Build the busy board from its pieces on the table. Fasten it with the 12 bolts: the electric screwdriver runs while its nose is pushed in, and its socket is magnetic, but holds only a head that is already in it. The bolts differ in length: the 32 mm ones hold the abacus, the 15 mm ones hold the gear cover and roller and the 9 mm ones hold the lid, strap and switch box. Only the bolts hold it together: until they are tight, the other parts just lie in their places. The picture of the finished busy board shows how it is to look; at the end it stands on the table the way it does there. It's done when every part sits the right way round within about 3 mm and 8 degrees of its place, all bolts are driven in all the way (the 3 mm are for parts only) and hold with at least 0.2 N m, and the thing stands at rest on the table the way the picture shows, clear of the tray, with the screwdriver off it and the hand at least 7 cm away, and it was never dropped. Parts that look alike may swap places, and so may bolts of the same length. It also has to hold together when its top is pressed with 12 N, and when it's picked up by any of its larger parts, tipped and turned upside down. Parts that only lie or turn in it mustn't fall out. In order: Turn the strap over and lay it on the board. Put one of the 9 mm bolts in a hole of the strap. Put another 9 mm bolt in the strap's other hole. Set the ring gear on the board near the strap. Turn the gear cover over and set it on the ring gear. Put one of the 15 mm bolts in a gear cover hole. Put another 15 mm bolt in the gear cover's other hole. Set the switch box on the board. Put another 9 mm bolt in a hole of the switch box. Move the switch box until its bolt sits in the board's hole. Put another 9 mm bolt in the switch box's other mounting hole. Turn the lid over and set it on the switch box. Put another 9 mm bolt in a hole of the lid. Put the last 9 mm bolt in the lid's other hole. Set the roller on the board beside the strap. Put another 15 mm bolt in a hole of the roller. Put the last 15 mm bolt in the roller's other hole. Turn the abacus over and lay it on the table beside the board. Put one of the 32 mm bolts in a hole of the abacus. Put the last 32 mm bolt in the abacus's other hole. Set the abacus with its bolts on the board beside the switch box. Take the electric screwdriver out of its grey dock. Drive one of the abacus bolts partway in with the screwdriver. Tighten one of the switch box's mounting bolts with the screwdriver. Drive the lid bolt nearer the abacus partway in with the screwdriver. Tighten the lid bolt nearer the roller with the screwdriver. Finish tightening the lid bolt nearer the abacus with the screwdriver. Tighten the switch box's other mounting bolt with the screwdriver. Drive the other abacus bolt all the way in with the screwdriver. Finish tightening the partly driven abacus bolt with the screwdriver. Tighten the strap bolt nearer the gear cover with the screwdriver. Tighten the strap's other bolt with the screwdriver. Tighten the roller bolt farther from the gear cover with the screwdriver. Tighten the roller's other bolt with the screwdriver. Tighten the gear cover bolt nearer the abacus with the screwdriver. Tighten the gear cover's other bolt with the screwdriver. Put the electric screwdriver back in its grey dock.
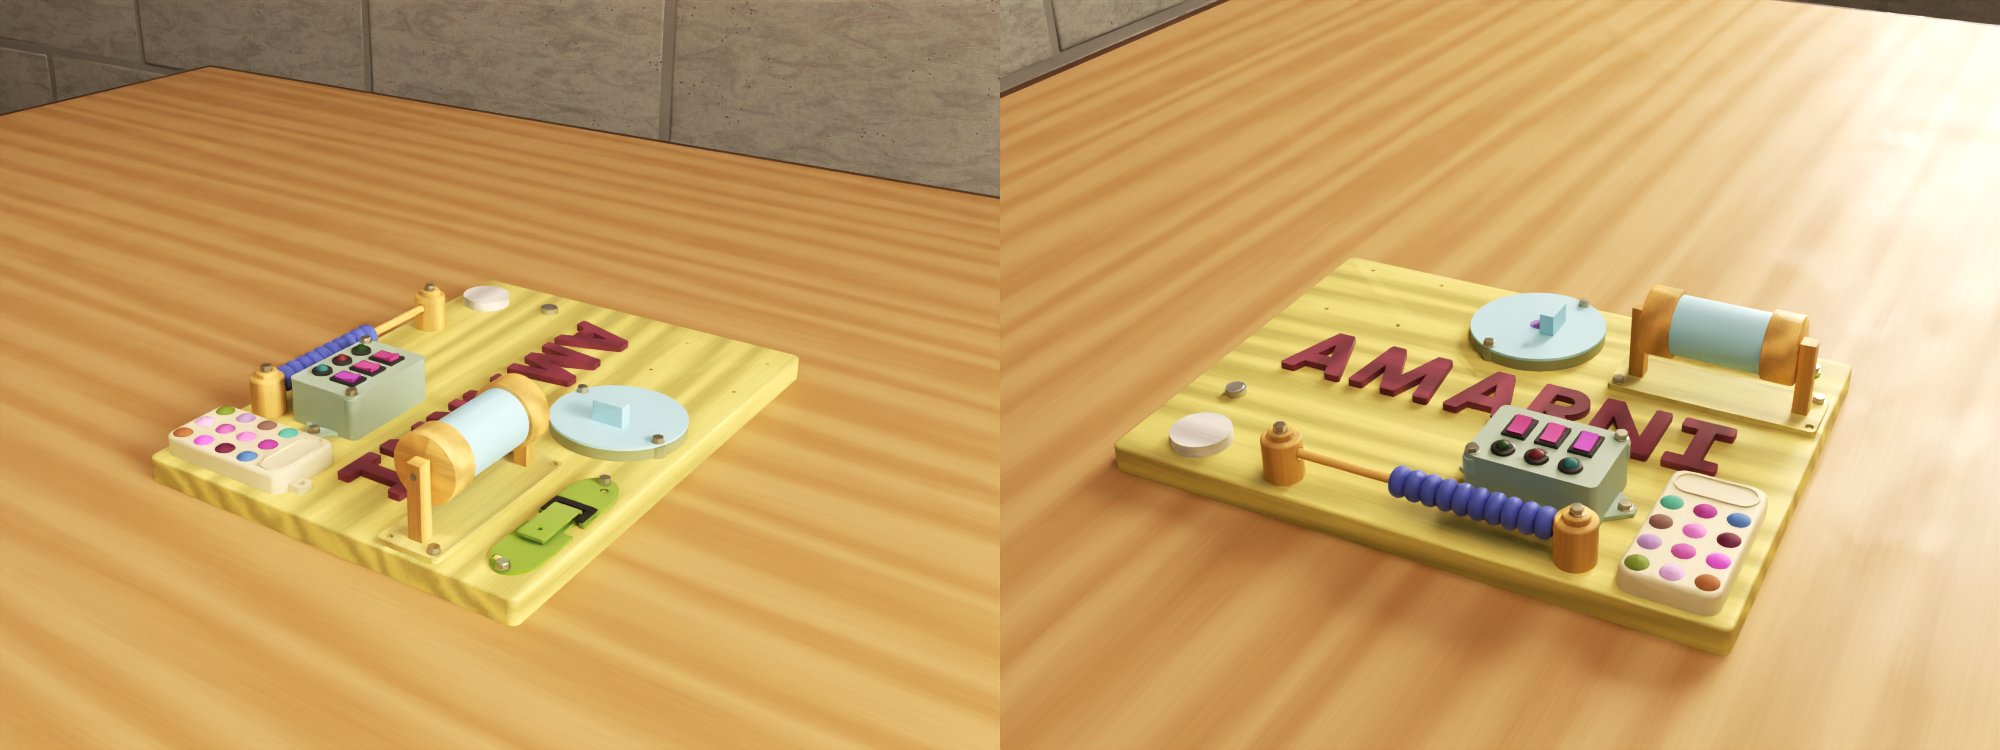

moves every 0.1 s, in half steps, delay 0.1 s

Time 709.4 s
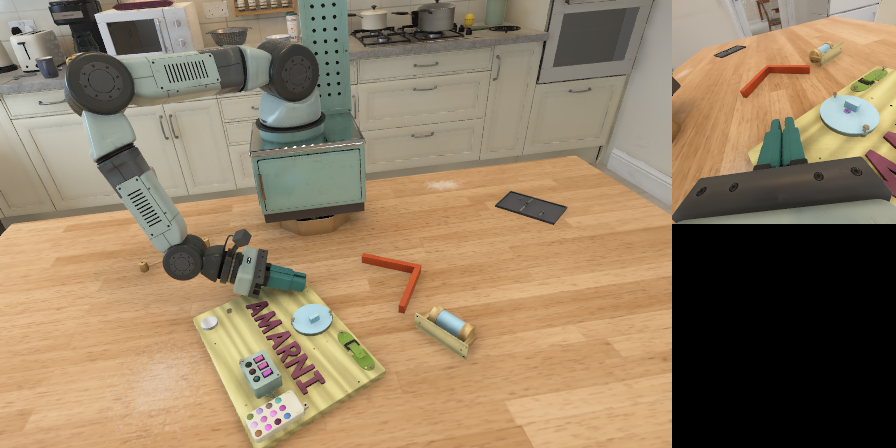C533 R474633411592539504504500400006e396536431

R499476471501500520500
R499476455502502530500
R497478443503502537500
R495480435503502541500
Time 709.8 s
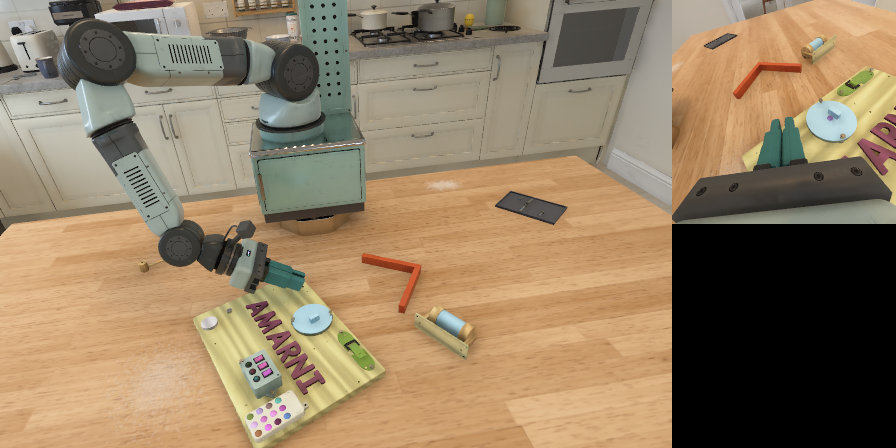C533 R474628402583556504503503400006e404521425

R493484434503504541500
R491488435502504542500
R493492438501504540500
R493496438502504542500
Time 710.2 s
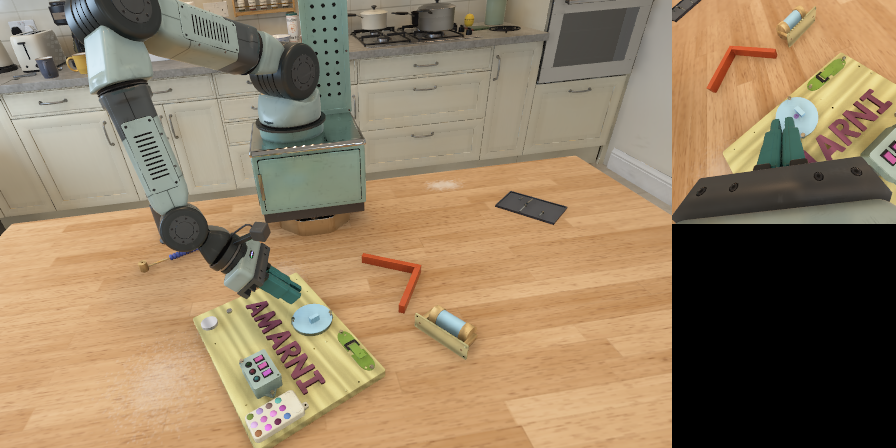C533 R472625389563577504500505400006e423505417

R491500439502506542500
R489498440499504541500
R489496440499504541500
R490494438500506543500
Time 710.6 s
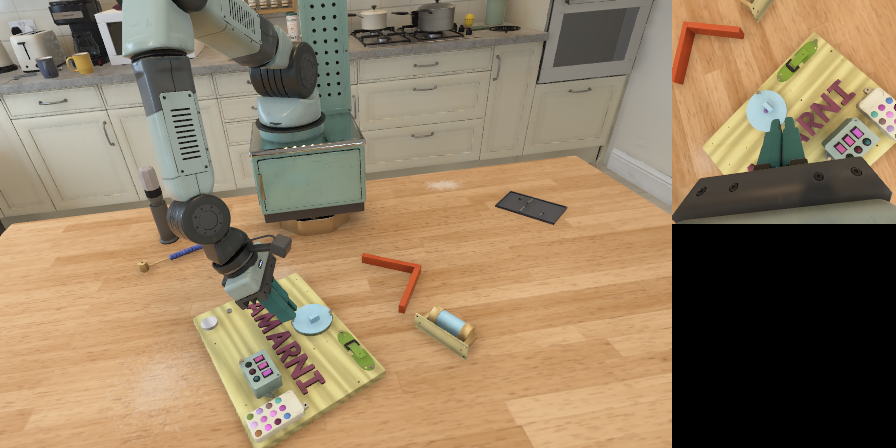C533 R470625377539592502495505400006e445498411

R493492438502506542500
R490492438499506541500
R489496440499504541500
R489500445499504537500
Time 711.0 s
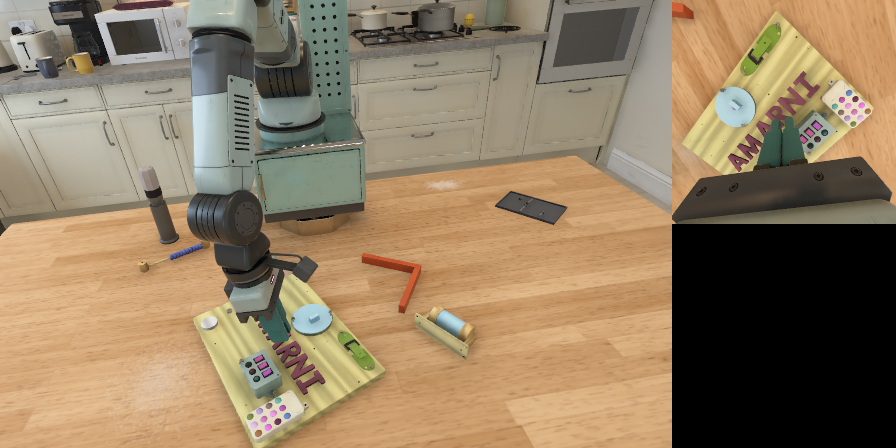C533 R468623364511599501490502401006e471498408

R494502449499504532500
R493504461498504526500
R496502475499502519500
R497502486
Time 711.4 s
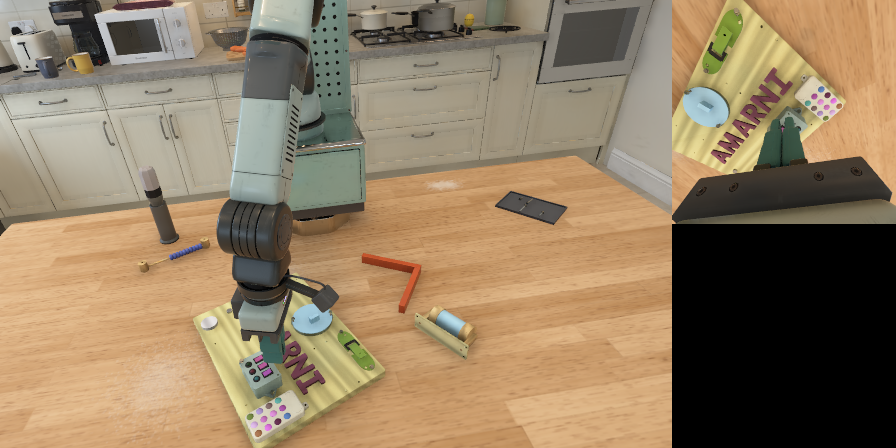C533 R467624355492600500487499401006e486503407

R500502496500500504500
hold
hold
hold
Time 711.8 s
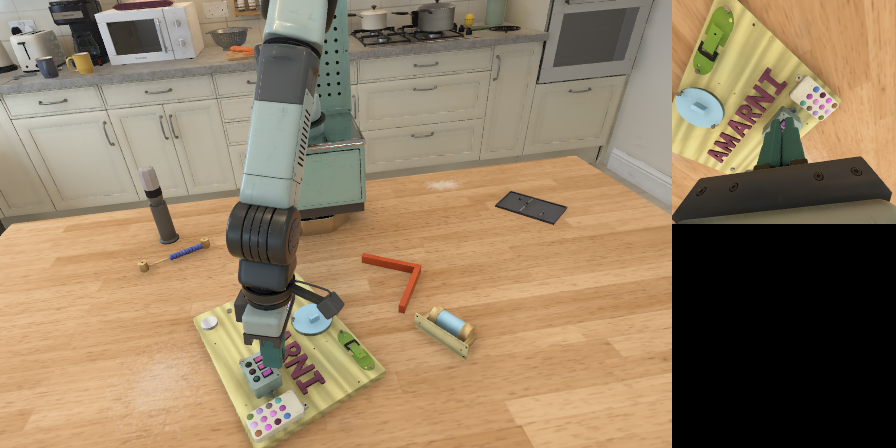C533 R467624355490600500487499401006e487504407

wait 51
R504504498
R506508499
R508510498
R508510498
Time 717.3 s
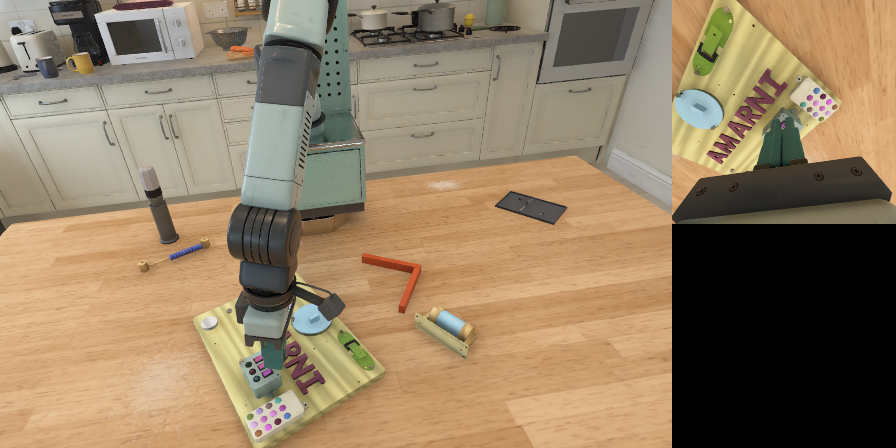C533 R468625355490600500487499401006e488505406

R508510498
R506510499
R506508499
R506508499
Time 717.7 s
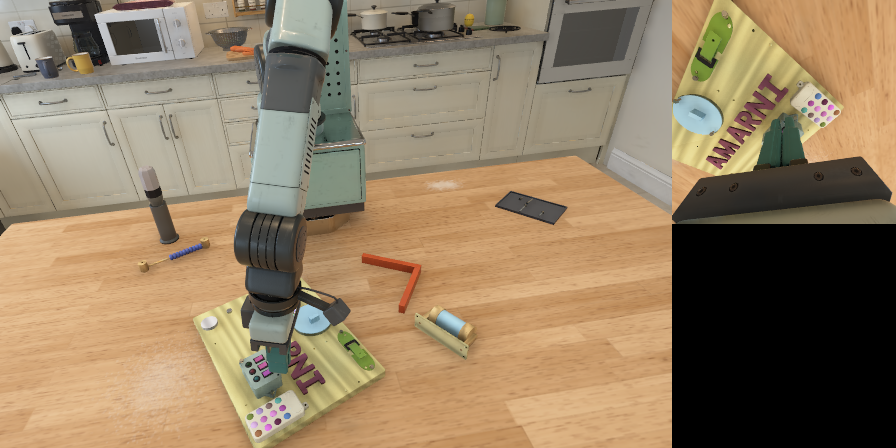C533 R469627354490600500487499401006e489507406

R504508500
R503508501
R502510499
R502510499
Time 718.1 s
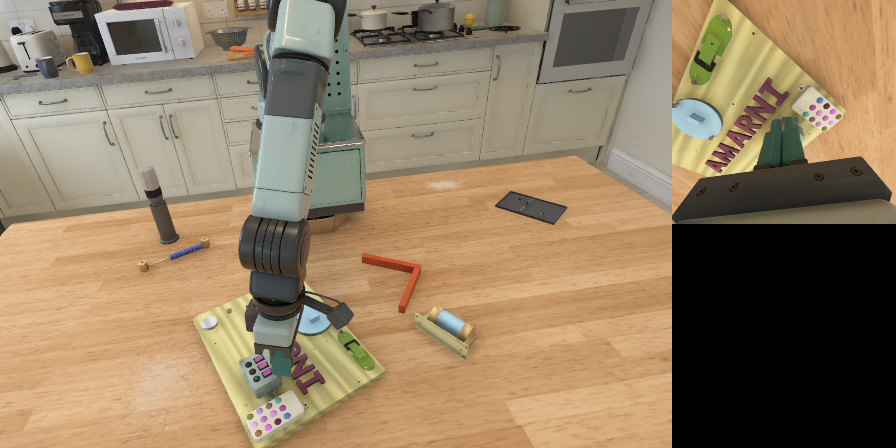C533 R470628354490600500487499401006e489508405

R502508499
R502506499
R502506499
R500506500
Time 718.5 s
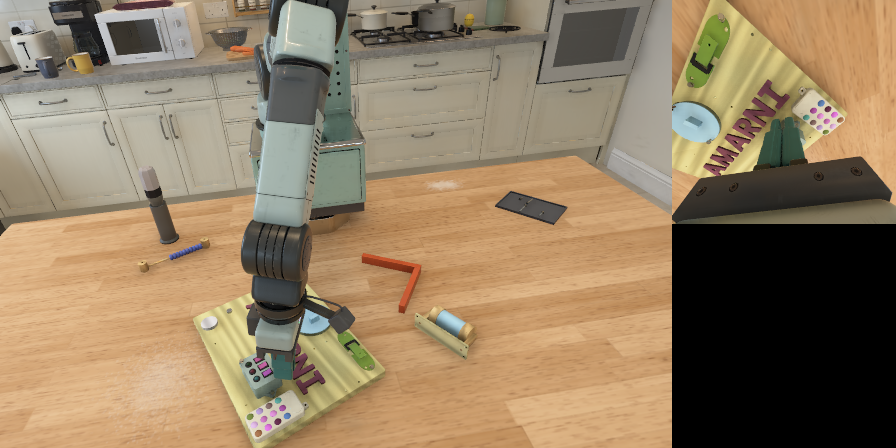C533 R471630354490600500487499401006e489509405

R500500500
hold
hold
hold
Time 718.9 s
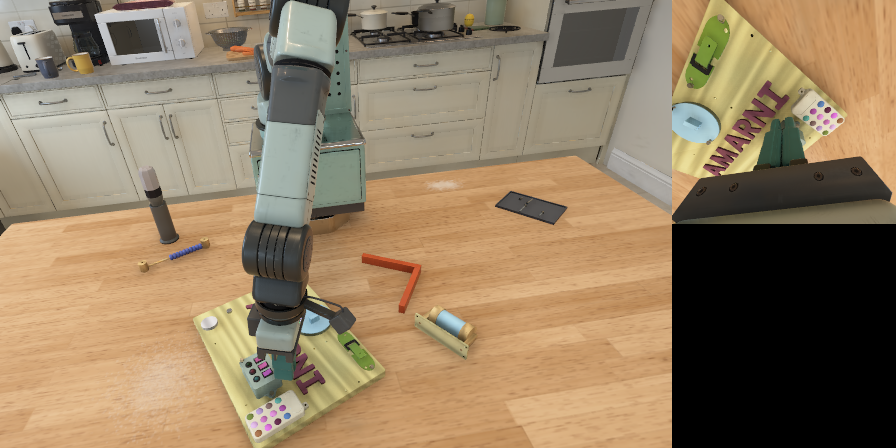C533 R471630354490600500487499401006e489509405

hold
hold
hold
hold
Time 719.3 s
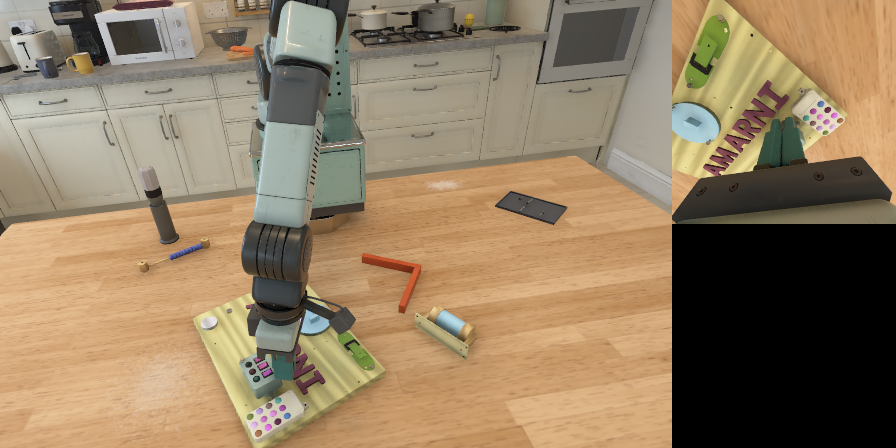C533 R471630354490600500487499401006e489509405

hold
hold
R500502500
hold
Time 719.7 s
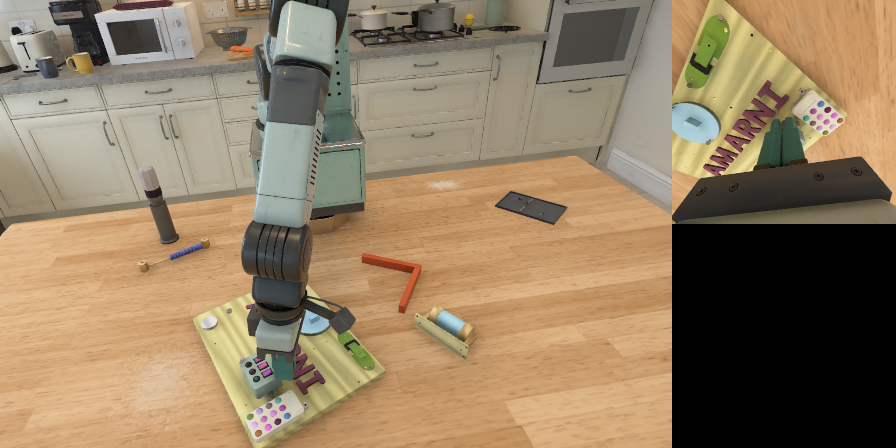C533 R471630354490600500487499401006e489509405

R501502502
hold
R499502503
R498502501
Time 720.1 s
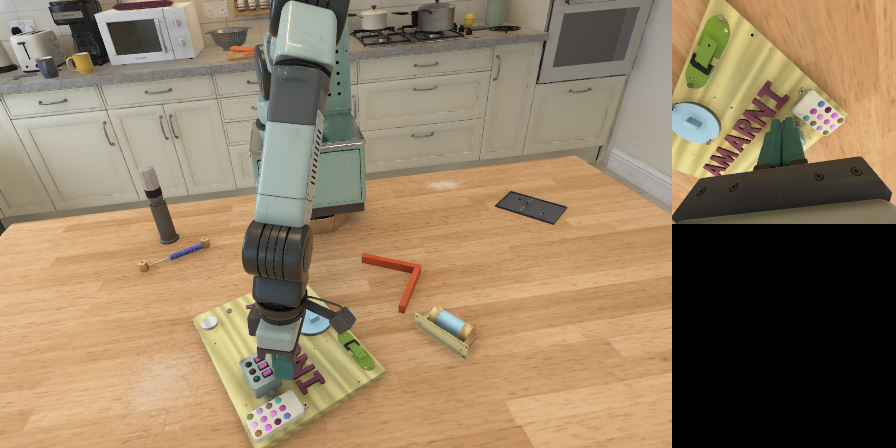C533 R471630354490600500487499401006e489509405

hold
R497502499
R499502498
hold
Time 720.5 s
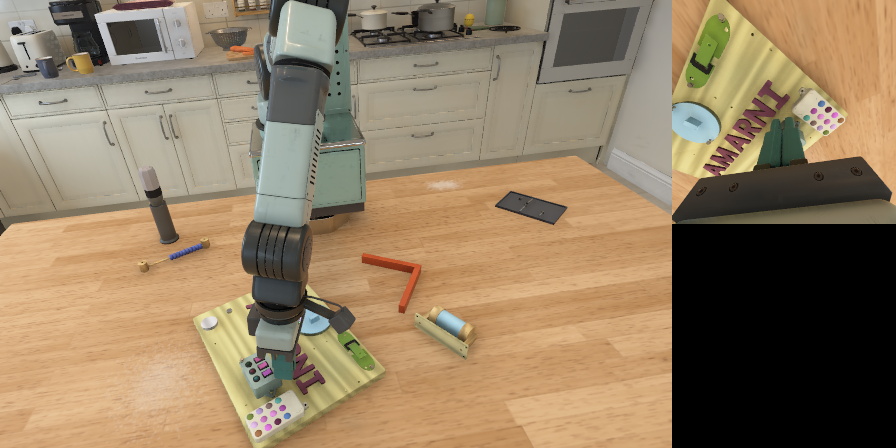C533 R471630354490600500487499401006e489509405

R502504499
R503504501
R501504502
hold
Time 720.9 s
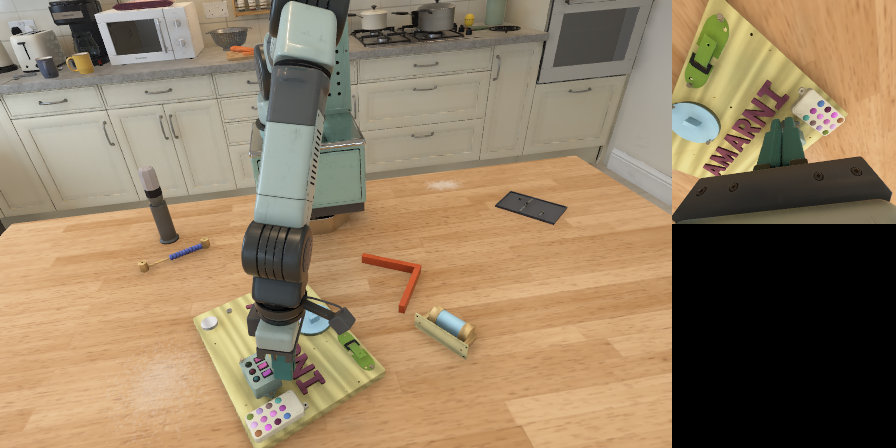C533 R471630354490599500487499401006e490509405

hold
R498504501
hold
hold
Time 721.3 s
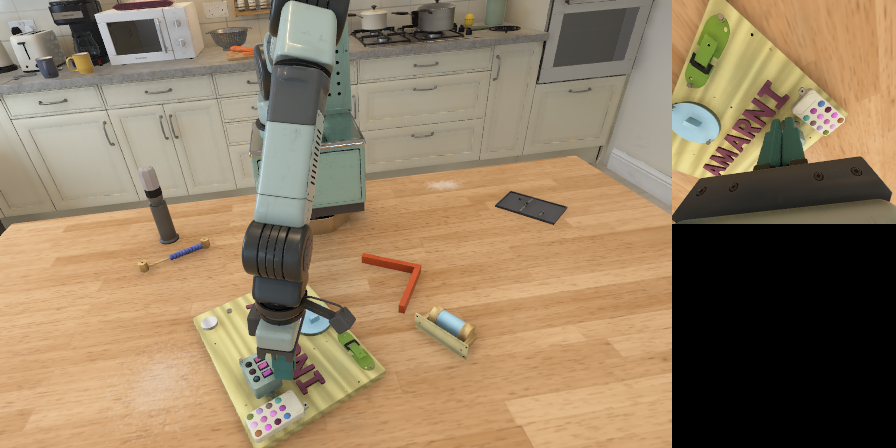C533 R471630354490600500487499401006e489509405

hold
hold
hold
hold
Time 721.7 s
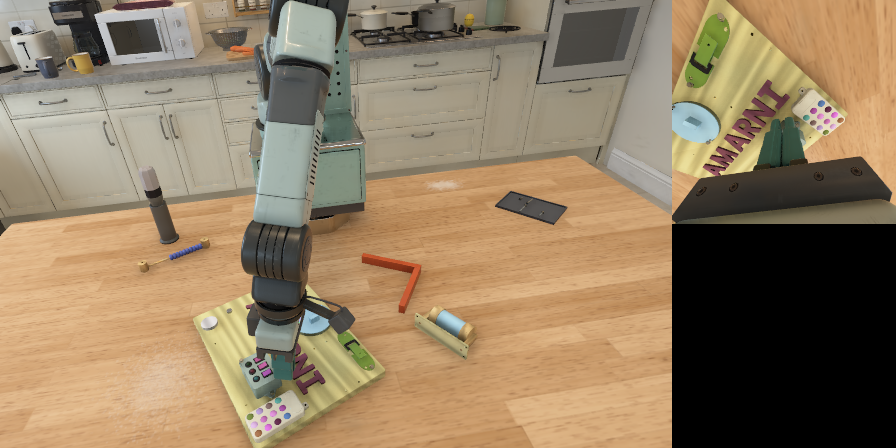C533 R471630354490600500487499401006e489509405

R500506500
hold
R500500500
hold
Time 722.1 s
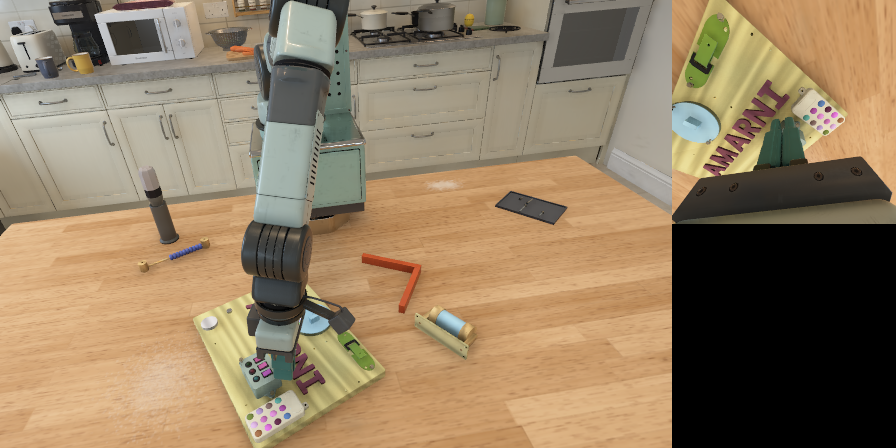C533 R471630354490599500487499401006e489509405

hold
hold
hold
hold
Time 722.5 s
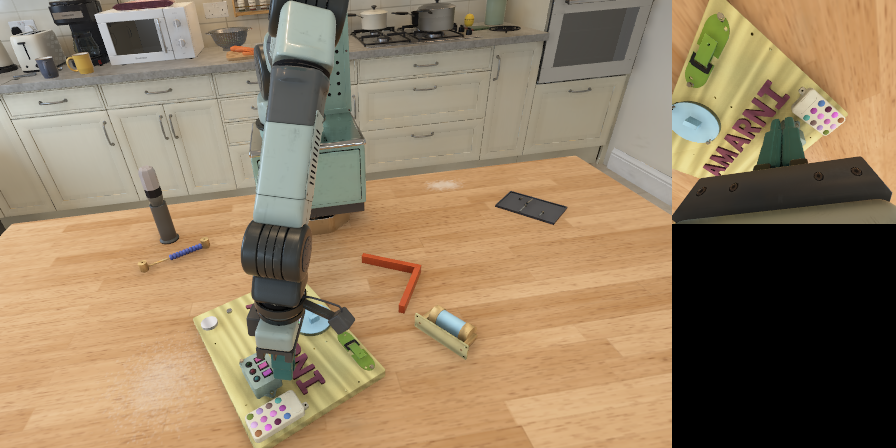C533 R471630354490600500487499401006e489509405

hold
hold
R502500499
hold
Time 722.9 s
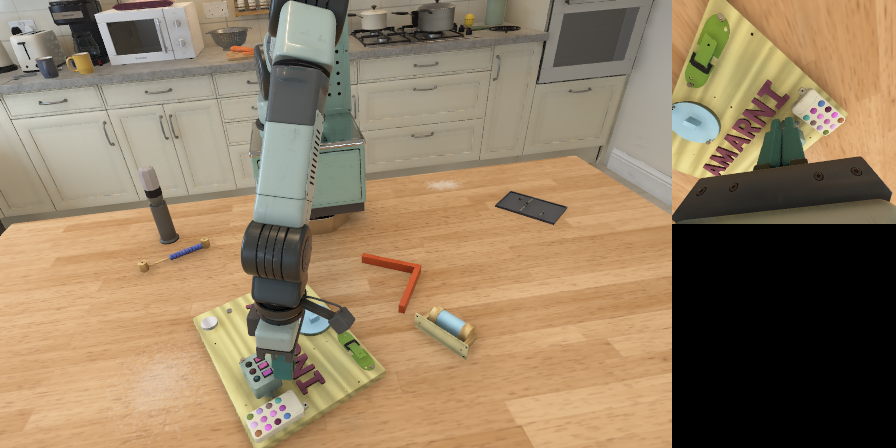C533 R471630354490600500487499401006e489509405

R502500499
hold
R501500502
R499500503
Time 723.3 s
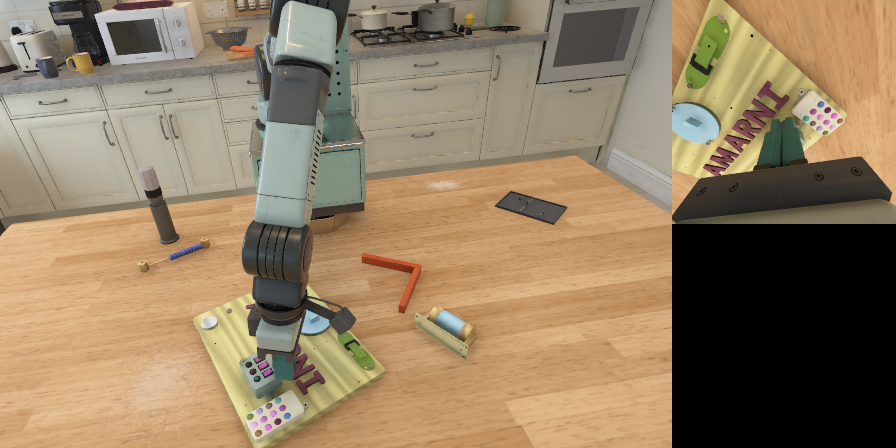C533 R471630354490600500487499401006e489509405

hold
R496500500
hold
R498498496
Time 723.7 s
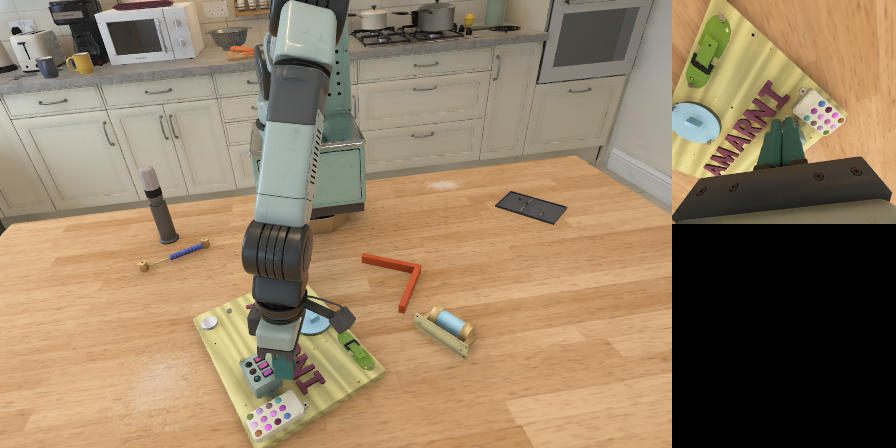C533 R470630354490600500487499401006e489509405

hold
R503500496
hold
R503500501
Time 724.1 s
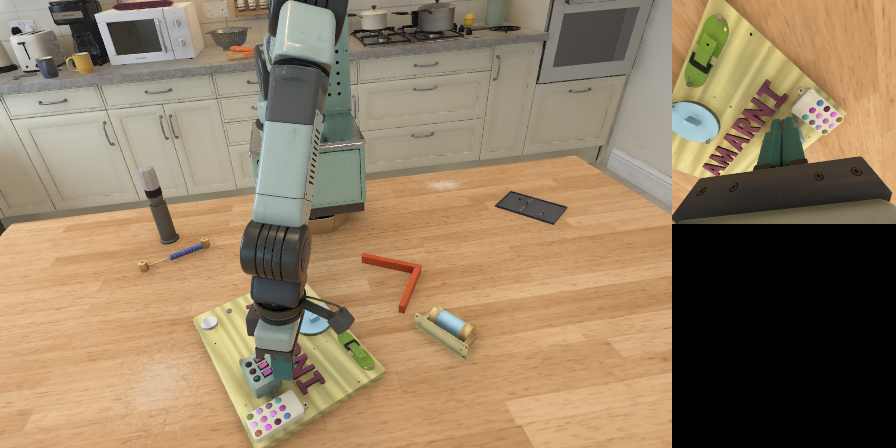C533 R471630354490600500487499401006e489509405

R502500504
R499500503
hold
hold
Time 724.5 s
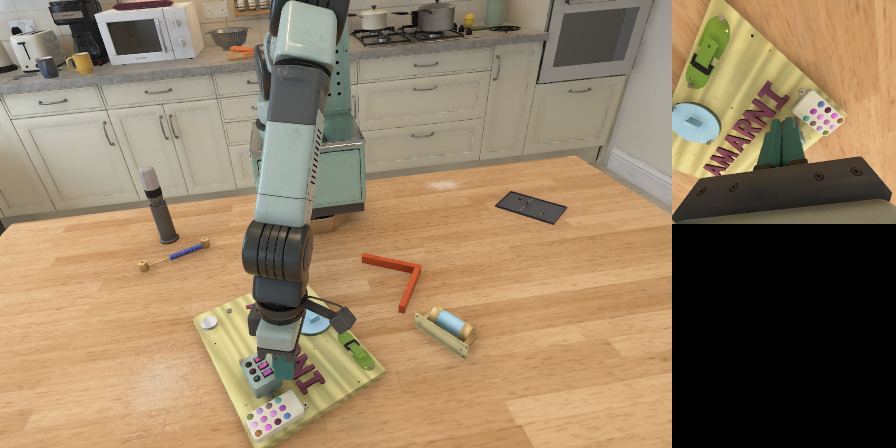C533 R471630354490600500487499401006e489509405

hold
hold
hold
hold
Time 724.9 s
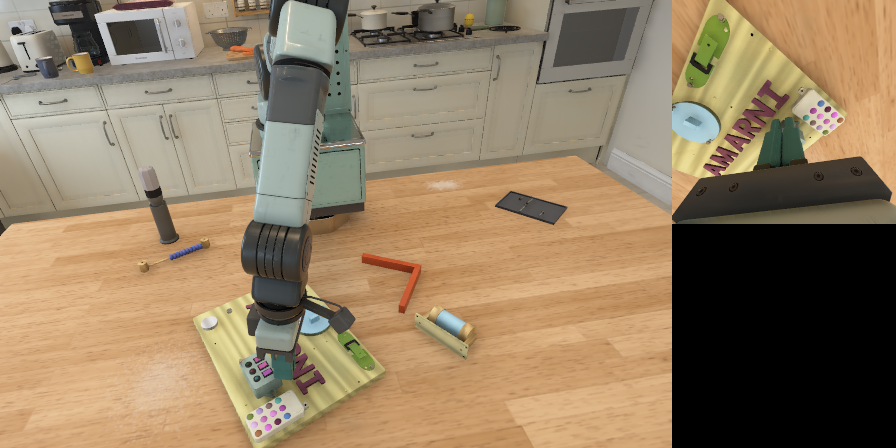C533 R471630354490600500487499401006e489509405

hold
R500502500
R500504500
R500504500
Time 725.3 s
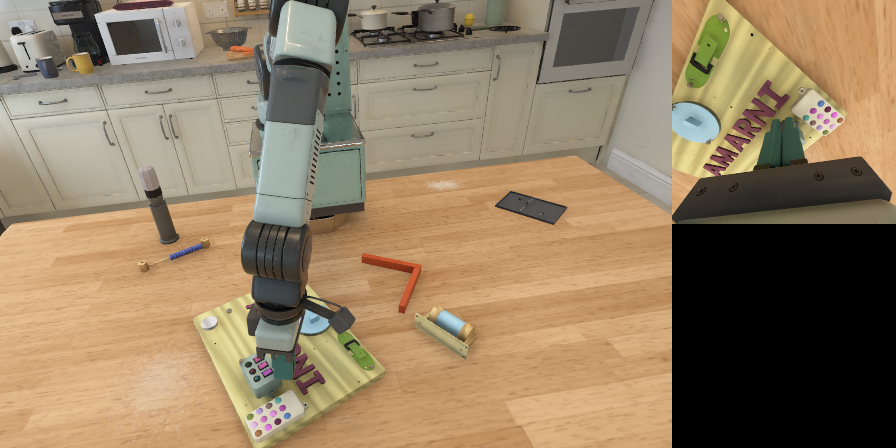C533 R471630354490600500487499401006e489509405

R500500500
hold
hold
hold
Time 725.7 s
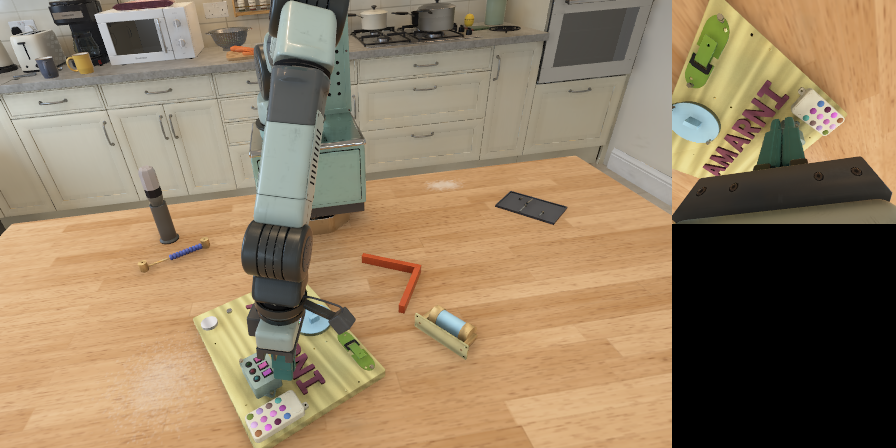C533 R471630354490600500487499401006e489509405

hold
hold
hold
hold
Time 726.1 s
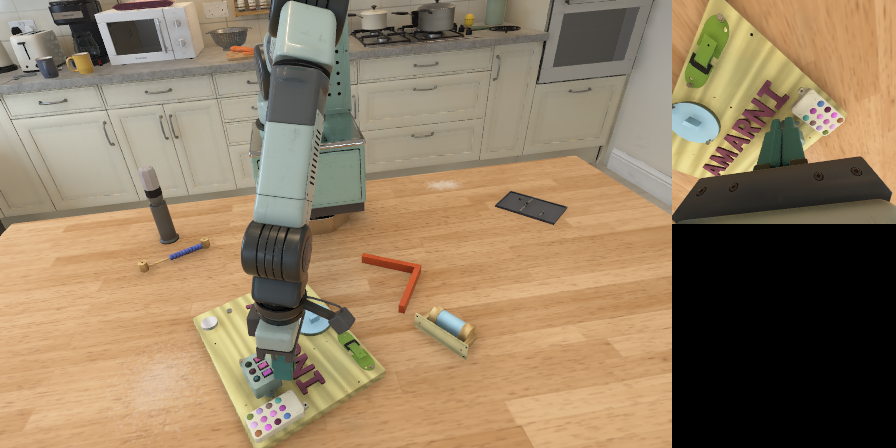C533 R471630354490600500487499401006e489509405

hold
hold
hold
R500496500
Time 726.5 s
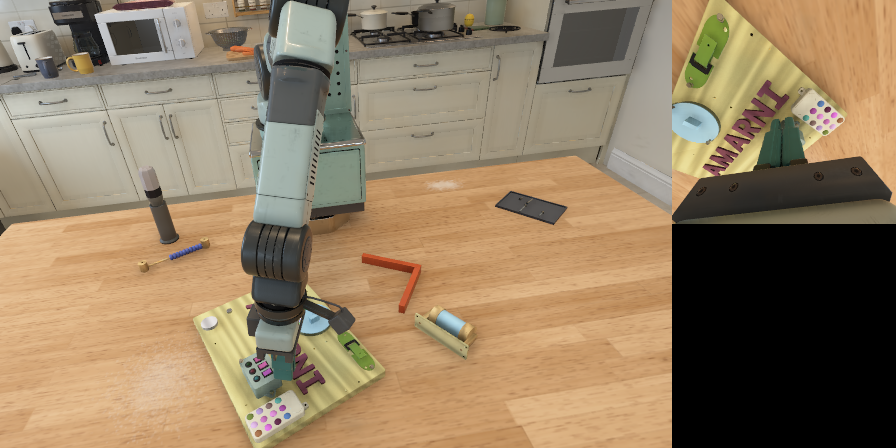C533 R471630354490600500487499401006e489509405

R500490500
R496484500
R492482502
R489482501
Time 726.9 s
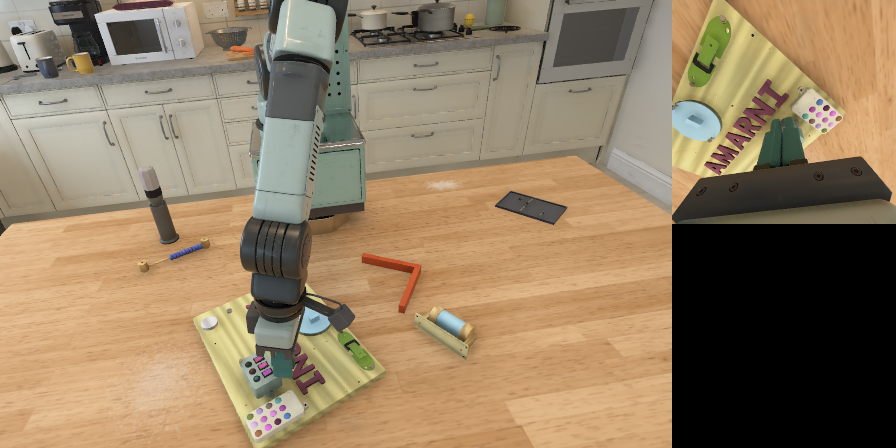C533 R470628354490600500487499401006e489507406

R488482502
R485484501
R487486500
hold
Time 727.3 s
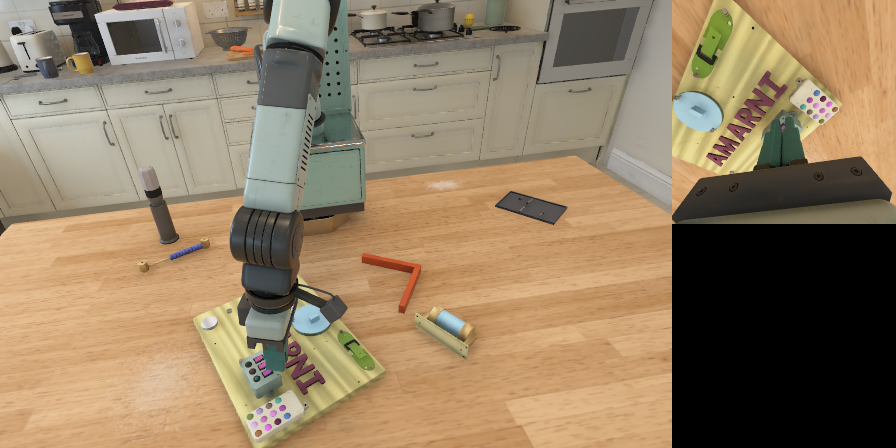C533 R467624354490600500487499401006e487505407

hold
R500500500
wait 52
R503502501
R506504499
R507508501
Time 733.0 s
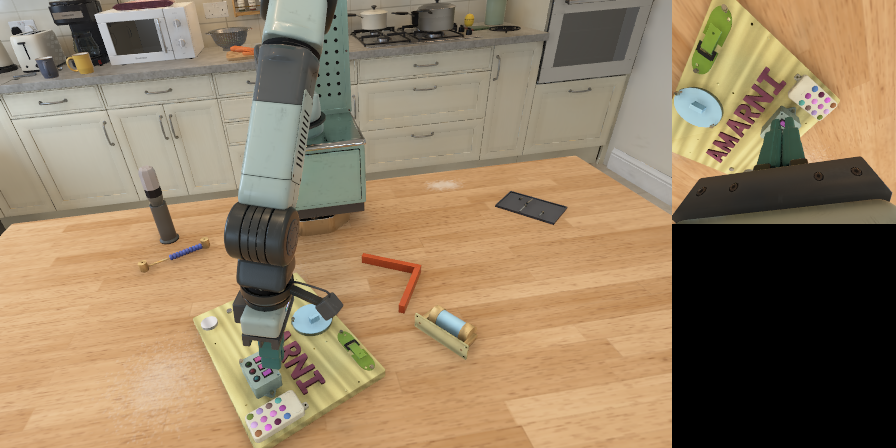C533 R467624354490600500487499401006e487505407

R506510499
R507510501
R507508501
R507510501
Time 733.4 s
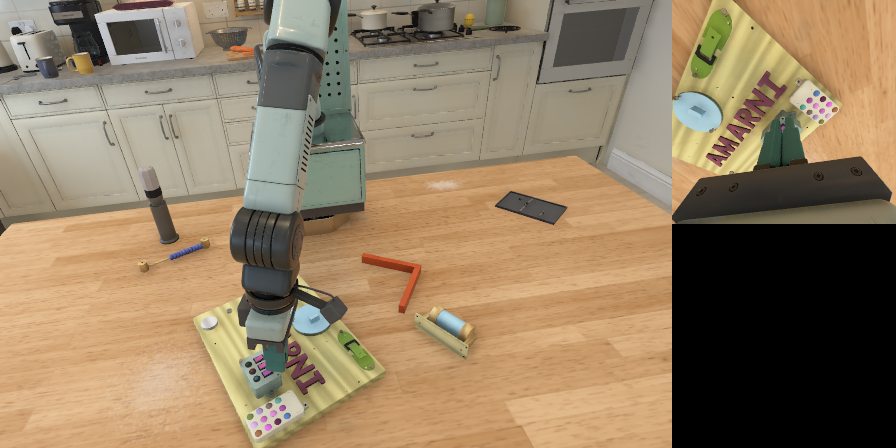C533 R469626354490600500487499401006e488506406

R507510501
R507510501
R504510500
R502510499
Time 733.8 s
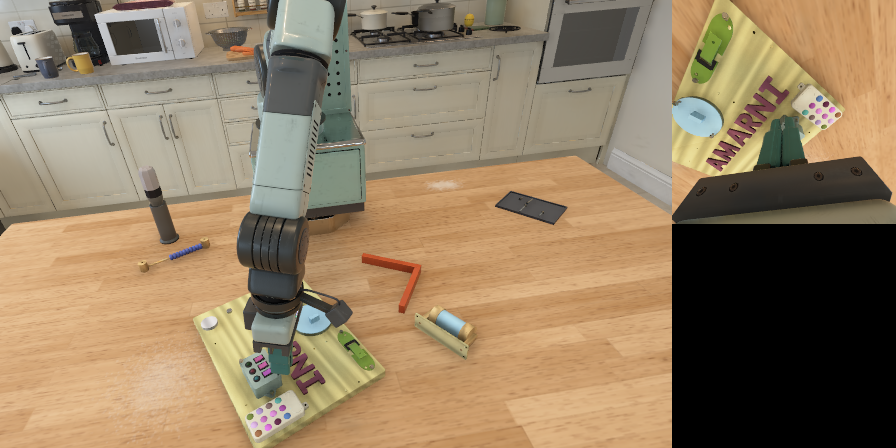C533 R470628354490600500487499401006e489507406

R501510497
R501508497
R500508500
R501506502
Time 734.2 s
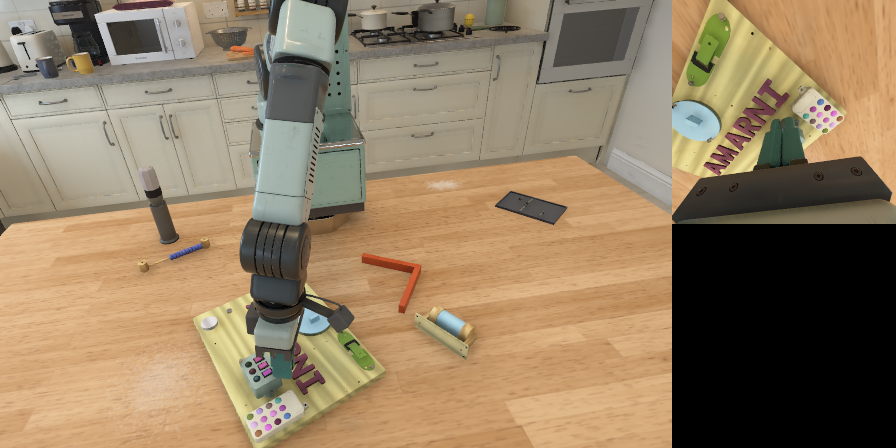C533 R470630354490600500487499401006e489509405

R501506502
R502504499
R502504499
hold
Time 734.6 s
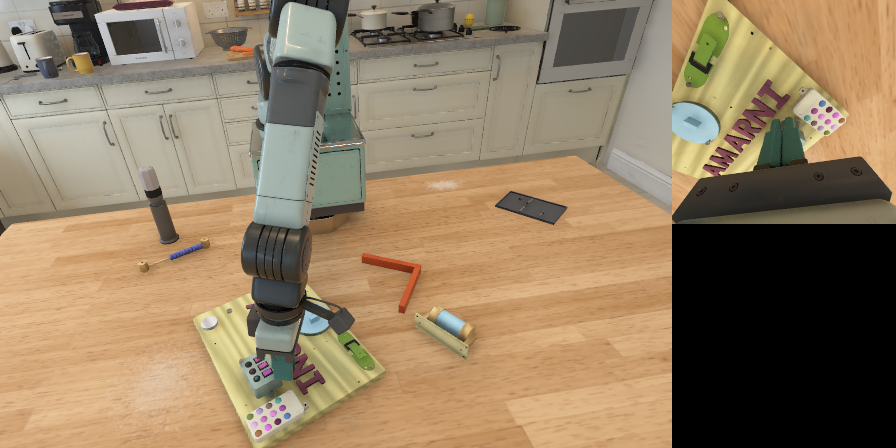C533 R470631354490600500487499401006e489510405

hold
hold
hold
hold
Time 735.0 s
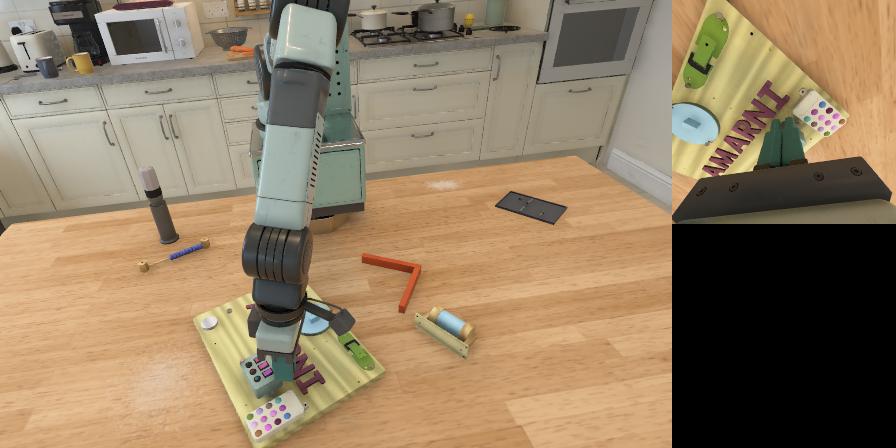C533 R471631354490600500487499401006e489510405

hold
R500500500500500500516
hold
hold
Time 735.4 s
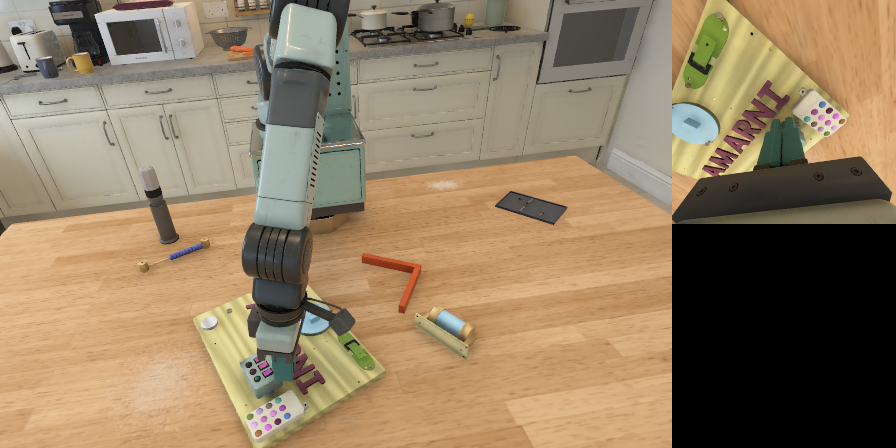C533 R471631354490600500487499401007e489510405

hold
hold
hold
hold
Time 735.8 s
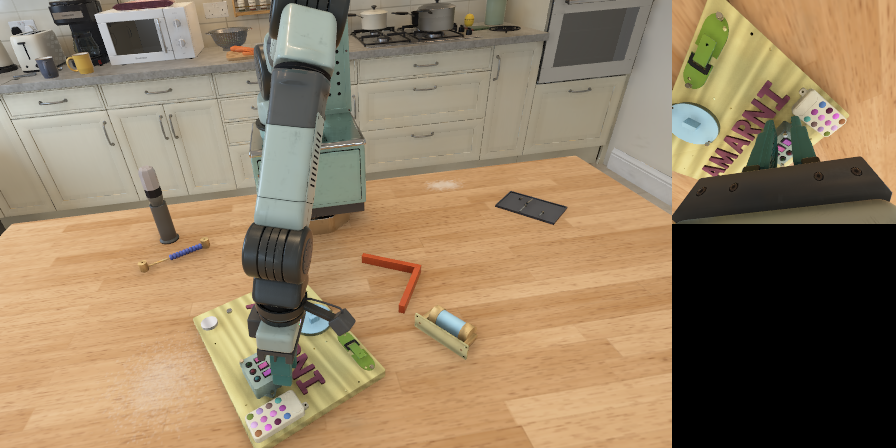C533 R471631354490600500487499401022e489510405

hold
hold
hold
hold
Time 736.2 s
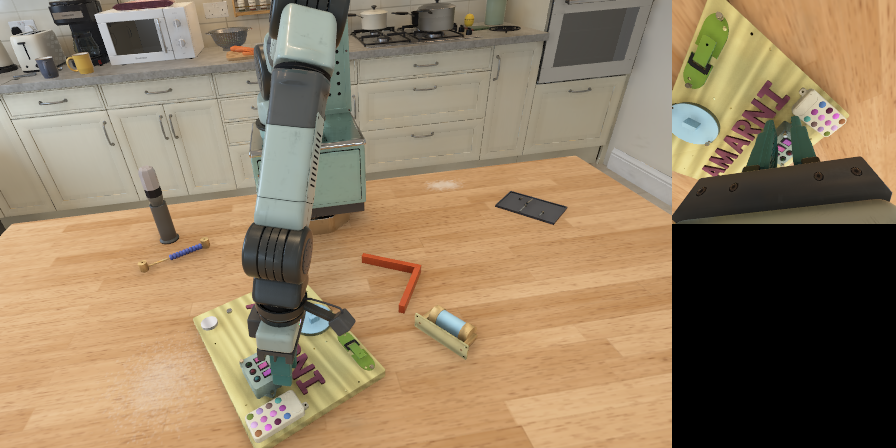C533 R471631354490600500487499401022e489510405

hold
hold
hold
hold
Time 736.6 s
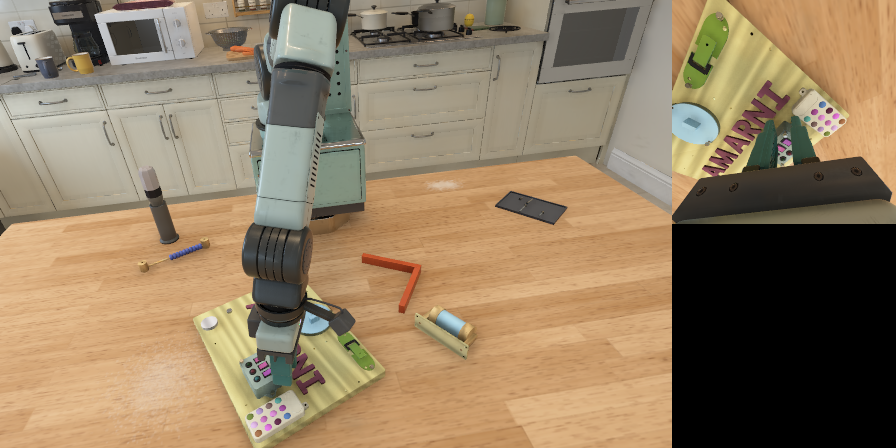C533 R471631354490600500487499401022e489510405

hold
hold
hold
hold
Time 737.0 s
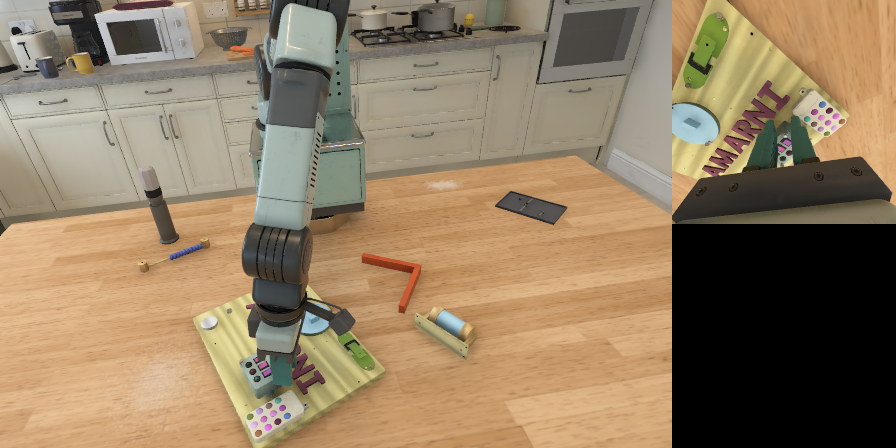C533 R471631354490600500487499401022e489510405

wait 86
R502498499
R504488503
R512478505499498503500
R535480515499490507500
R561488527498480514503
